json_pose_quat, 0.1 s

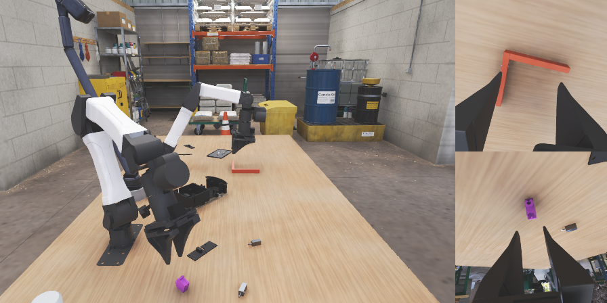R 243 -467 80, 36 -31 -88, 65 76 0, 32. L 399 292 105, -8 0 -100, -3 100 1, 75. Camera 368 -1014 498, 0 96 -30, 100 -1 -1
{"right": {"position": [0.243, -0.467, 0.080], "rotation": [0.229, 0.337, 0.909, -0.086], "gripper": 0.032}, "left": {"position": [0.399, 0.292, 0.105], "rotation": [0.039, 0.014, -0.999, -0.002], "gripper": 0.075}}

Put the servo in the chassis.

{"right": {"position": [0.233, -0.459, 0.064], "rotation": [0.267, 0.331, 0.899, -0.100]}}
